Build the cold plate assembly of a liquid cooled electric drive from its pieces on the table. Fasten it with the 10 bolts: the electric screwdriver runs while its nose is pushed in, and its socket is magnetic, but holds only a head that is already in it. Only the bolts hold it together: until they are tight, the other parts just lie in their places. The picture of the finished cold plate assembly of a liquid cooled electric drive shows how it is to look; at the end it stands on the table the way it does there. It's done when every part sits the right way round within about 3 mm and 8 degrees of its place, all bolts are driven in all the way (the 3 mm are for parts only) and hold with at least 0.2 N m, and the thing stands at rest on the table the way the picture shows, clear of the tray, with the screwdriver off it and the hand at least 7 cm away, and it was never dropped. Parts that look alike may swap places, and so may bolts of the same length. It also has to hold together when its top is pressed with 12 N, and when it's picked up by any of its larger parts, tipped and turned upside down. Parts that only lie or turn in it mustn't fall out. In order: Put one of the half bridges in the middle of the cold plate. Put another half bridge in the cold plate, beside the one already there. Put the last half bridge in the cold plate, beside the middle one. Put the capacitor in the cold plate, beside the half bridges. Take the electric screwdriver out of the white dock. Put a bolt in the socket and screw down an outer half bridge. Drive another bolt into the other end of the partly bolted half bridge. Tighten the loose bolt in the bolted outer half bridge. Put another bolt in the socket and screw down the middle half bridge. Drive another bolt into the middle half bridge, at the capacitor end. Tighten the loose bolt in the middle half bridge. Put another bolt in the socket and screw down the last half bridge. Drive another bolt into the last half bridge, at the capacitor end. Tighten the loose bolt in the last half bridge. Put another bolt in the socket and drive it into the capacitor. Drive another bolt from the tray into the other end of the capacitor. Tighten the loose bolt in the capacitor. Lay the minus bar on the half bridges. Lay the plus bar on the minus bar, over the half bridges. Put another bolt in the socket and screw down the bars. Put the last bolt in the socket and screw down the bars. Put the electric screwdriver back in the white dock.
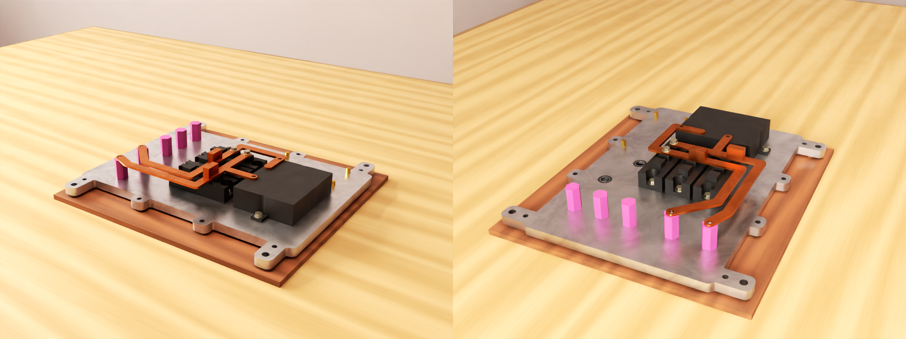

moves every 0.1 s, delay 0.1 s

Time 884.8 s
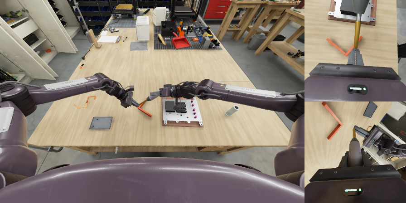C555 R502624350421552532439438450036e613560283 L476653347555583500500500400003e395562292 E500555

L502500500
L502500498500500500500
L502498497
L501497497
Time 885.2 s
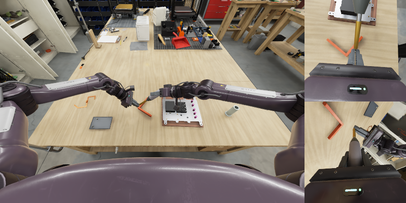C555 R502624350421553532439439450036e613560283 L476653347555584500500500400003e396562292 E500555

L501496499
L501496500
L503496500
L504495500
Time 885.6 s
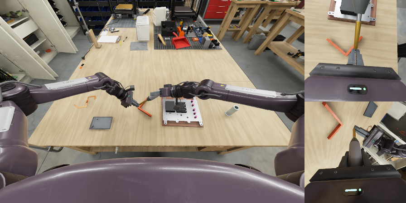C555 R502624350421552532439439450036e613560283 L476653347555584499500499400003e396562292 E500555

L506494500
L506494500
hold
hold
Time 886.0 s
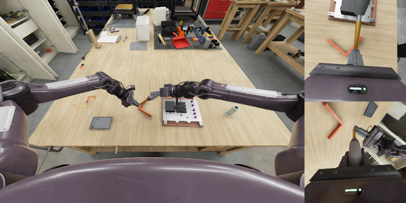C555 R502624350421552533439439450036e613560283 L477652347554584499500499400002e396561293 E500555

L503496499
hold
L502497499
L501498499
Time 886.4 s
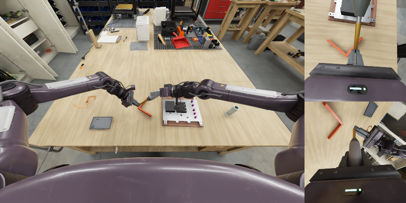C555 R502624350421552532439439450036e613560283 L477652347555584499500499400003e396562292 E500555

L499499499
L499500499
hold
hold
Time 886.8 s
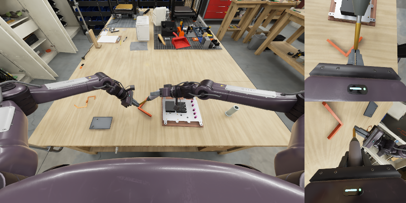C555 R502624350421552532439439450036e613560283 L477653347555583499500499400003e396562292 E500555

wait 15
L500499499500500500515
L500499499500500500512
hold
hold
hold
L500500498
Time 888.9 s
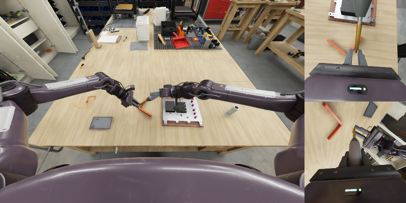C555 R502624350421552532439439450036e613560283 L477652347555583499500500400015e396562292 E500555

hold
hold
hold
hold
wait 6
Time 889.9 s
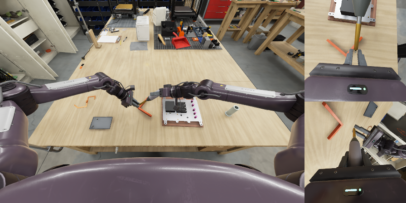C555 R502624350421552532439439450036e613560283 L477653347555583499500499400015e396562292 E500555

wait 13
L499498499
R502497499 L497495498
R505496500500500499500 L492490497
R511495505500501495500 L485485493
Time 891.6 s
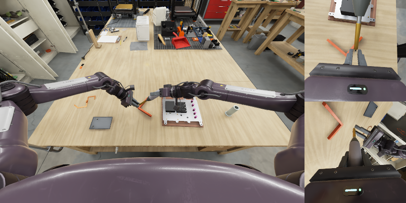C555 R502624350421553532439439450036e613560283 L476651346555583499500499400015e394561291 E500555

R521495513500503487500 L475481485
R532496522500504479500 L467481477
R541497530499505472500 L464482471
R546498534498506469500e475468525 L464485468
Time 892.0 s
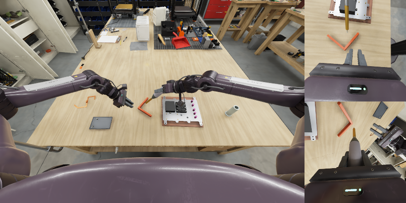C555 R514623358438570535424456453036e611551287 L464643339555583500500500400015e383556279 E500555

R547499534498505468500 L468488470e479492467
R542502528498504471500e464476526 L475492475
R531508519498504479500 L485495484
R519508512500503487500 L493494493
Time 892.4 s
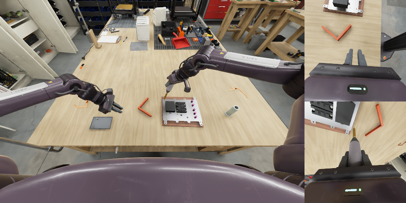C555 R533624371477591535409492460036e599540296 L451638328555583500500500400015e376553266 E500555

R510513503500501494500
R504510499
R502504498500500500500
R501500498 L501499498
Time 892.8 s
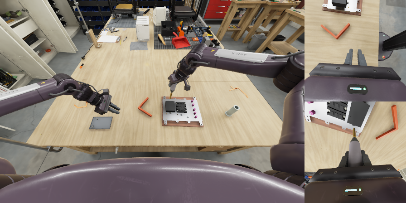C555 R536629373485593535408499462036e597542298 L450638327555583499500499400015e375553265 E500555

hold
hold
hold
hold
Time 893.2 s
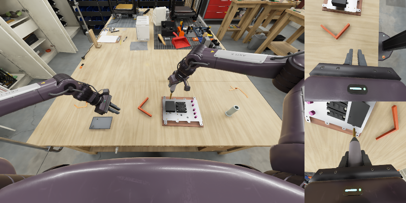C555 R536629373485593535408499462036e596542298 L450638327555583499500499400015e375553265 E500555

hold
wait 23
R501499498
R501501498
R502504498
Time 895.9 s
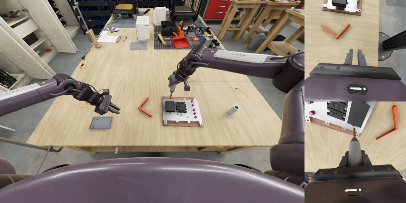C555 R536629373485593535408499462036e597542298 L450638327555583499500499400015e375553265 E500555

R502507498
R501509498
R500508498
R501506498
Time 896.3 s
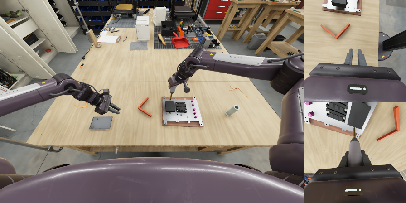C555 R536633373485593535408499462036e596544298 L450638327555583499500499400015e375553265 E500555

R501503498
R501501499
R501500499
R501500498
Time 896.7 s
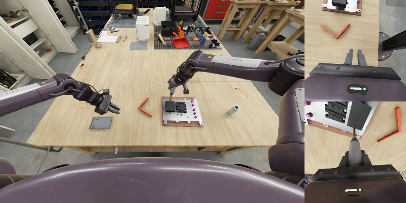C555 R536636373485593535408499462036e596545299 L450638327555583499500499400015e375553265 E500555

hold
R501499499
R500499500
hold
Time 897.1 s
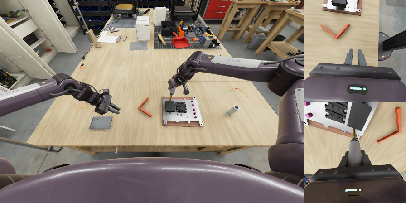C555 R536636373485593534408499462036e596546299 L450638327555583499500499400015e375553265 E500555

R499499499
R499498498
R500498497
R501498497
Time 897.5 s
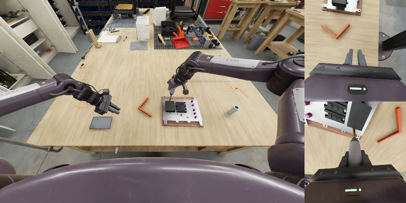C555 R536636373485593534408500462036e596546299 L450638327555583499500499400015e375553265 E500555

R502498497
R503498497
R503498499
R502498500
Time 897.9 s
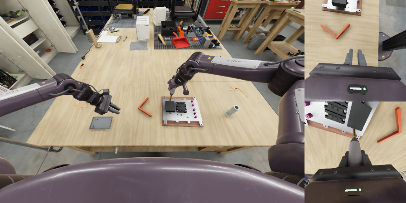C555 R536636372485592535408499462036e597546298 L450638327555583499500499400015e375553265 E500555

R501498500
R500499500500500499500
R499499500
R499499499
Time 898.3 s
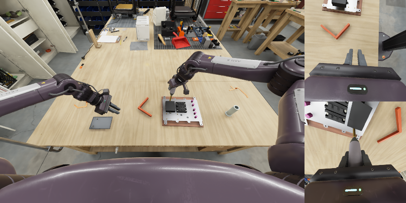C555 R536637373485593534408499462036e596546299 L450638327555583499500499400015e375553265 E500555

R500500497e497498502
R501501497
R502501497
R502501498
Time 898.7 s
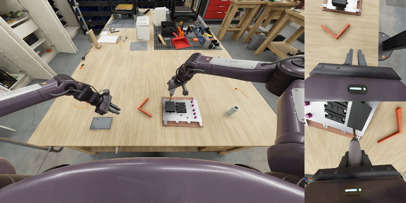C555 R536639373486593535408500462036e596547299 L450639327555583499500499400015e375553266 E500555

R501501499
hold
R501500498
hold
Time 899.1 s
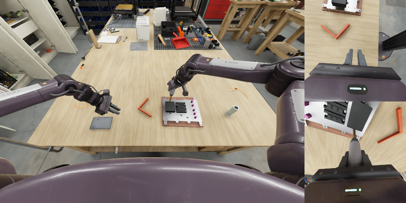C555 R536639373485593535408499462036e596547299 L450639327555583499500499400015e375553266 E500555

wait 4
R501501499
hold
R501501499
hold
R501502499
hold
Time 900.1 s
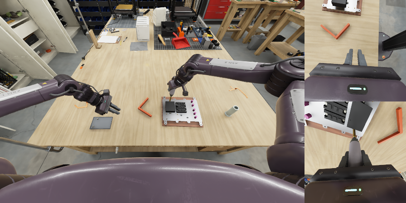C555 R536639373485593535408499462036e596547299 L450639327555583499500499400015e376553266 E500555

R501502498
R501503498
R501504499
hold
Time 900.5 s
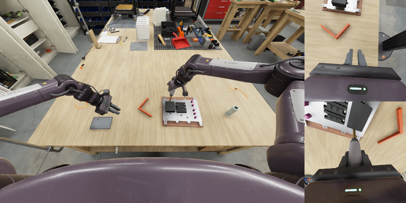C555 R536640373485593535408500462036e596547300 L450639327555583499500499400015e376554266 E500555

R501503499
hold
R501504498
hold
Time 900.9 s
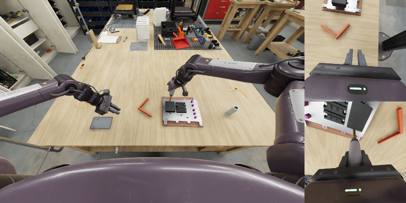C555 R536640373485593534408499462036e596548300 L450639327555583499500499400015e376554266 E500555

hold
R502503499
R502504499
hold
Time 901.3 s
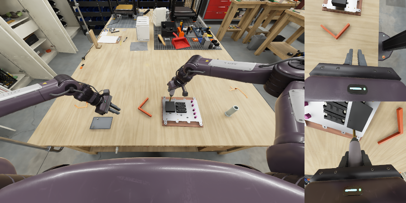C555 R536640373485593534408499462036e596548300 L450639327555583499500499400015e376553266 E500555

R501504499
hold
R501504499
hold
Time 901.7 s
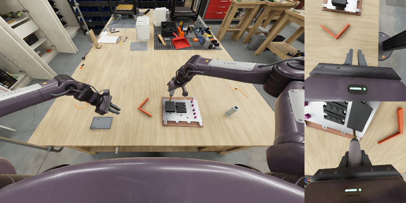C555 R536641373485593534408499462036e595548300 L450639327555583499500499400015e376554266 E500555

R501504498
hold
R501505499
hold
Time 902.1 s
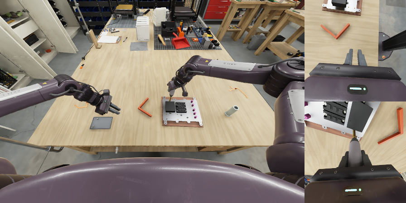C555 R536641373485593535408499462036e595548300 L450639327555583499500499400015e376554266 E500555

hold
hold
R502505499
hold
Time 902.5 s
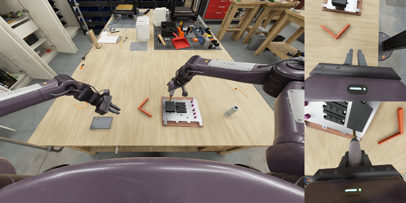C555 R536641373485593534408499462036e595548300 L450639327555583499500499400015e376554266 E500555

hold
hold
R501504498
hold
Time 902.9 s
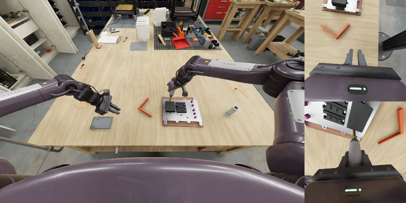C555 R536641373485593534408499462036e595548300 L450639327555583499500499400015e376554266 E500555

hold
hold
hold
hold
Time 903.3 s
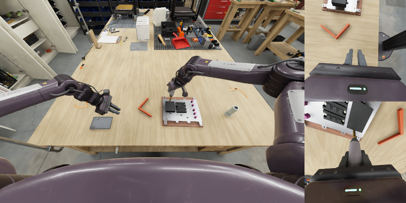C555 R536641373485593534408500461036e595548300 L450639327555583499500499400015e376554266 E500555

hold
R501504498
hold
hold
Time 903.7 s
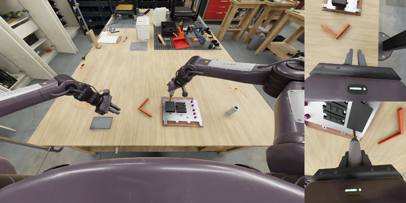C555 R536641373485593535408500462036e595548300 L450639327555583499500499400015e376554266 E500555

hold
hold
hold
hold
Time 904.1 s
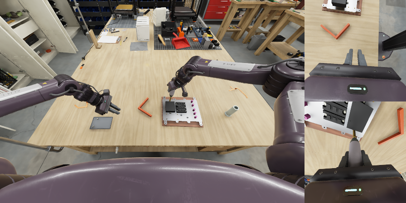C555 R536641373485593535408500462036e595548300 L450639327555583499500499400015e376554266 E500555

hold
hold
hold
hold
